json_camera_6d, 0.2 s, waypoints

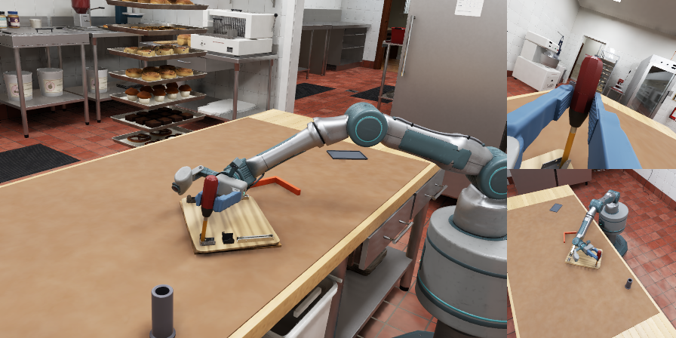R -121 72 1090, -33 23 -92, -92 -31 26, 30. Base. Camera 609, 7 -93 -36
{"arm": {"position": [-0.121, 0.072, 1.090], "rotation": [0.221, -0.925, -0.309, -0.917, -0.305, 0.257], "gripper": 0.030}, "base": [0.000, 0.000, 0.000]}

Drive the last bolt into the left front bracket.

{"arm": {"position": [-0.121, 0.070, 1.090], "rotation": [0.218, -0.929, -0.299, -0.920, -0.298, 0.256], "gripper": 0.000}, "base": [0.000, 0.000, 0.000]}
